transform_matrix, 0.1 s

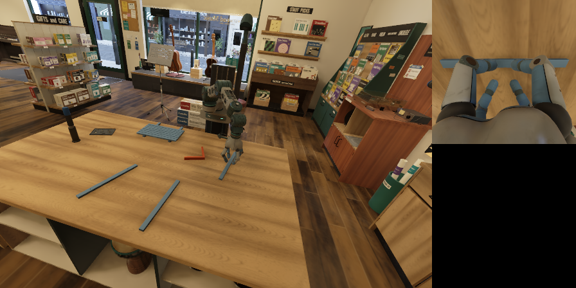R 653 273 52, 0 0 -100, -61 80 0, 45, tips 0 -32 157, 32 0 157, 0 32 157, -32 0 157. Base. Camera 1578 340 695, -84 -16 -51, -24 96 10
matrix: -0.796 -0.606 0.003 0.653 -0.606 0.796 0.000 0.273 -0.003 -0.002 -1.000 0.052; gripper: 0.045; thumb: 0.000 -0.032 0.157; index: 0.032 0.000 0.157; middle: 0.000 0.032 0.157; ring: -0.032 0.000 0.157
base: 0.000 0.000 0.000

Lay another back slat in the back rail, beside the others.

matrix: -0.795 -0.606 0.003 0.651 -0.606 0.795 0.001 0.263 -0.003 -0.001 -1.000 0.034; gripper: 0.046; index: 0.033 0.000 0.157; middle: 0.000 0.033 0.157; ring: -0.033 0.000 0.157
